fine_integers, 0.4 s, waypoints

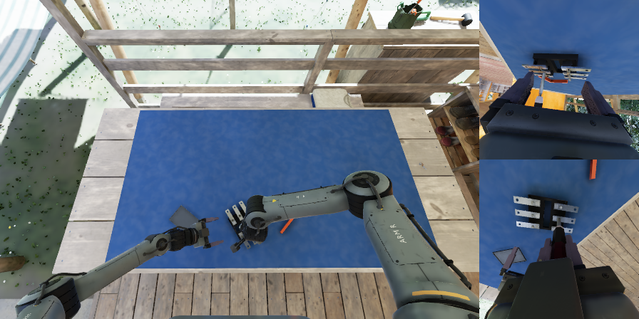R 236 -50 212, 0 0 -100, -62 -78 0, 27. L 242 104 110, 19 -72 -67, 97 26 0, 94. Base. Head 0 68. Camera 217 0 1065, 37 0 -93, 0 -100 0
23598,-5011,21170,29626,-10370,-50,2679,24205,10415,11027,14658,19042,-6478,9400,0,0,0,-2,11873

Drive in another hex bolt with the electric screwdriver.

23595,-5109,20583,29621,-10408,-17,855,24168,10440,11042,14659,19045,-6480,9400,0,0,0,-11,11873
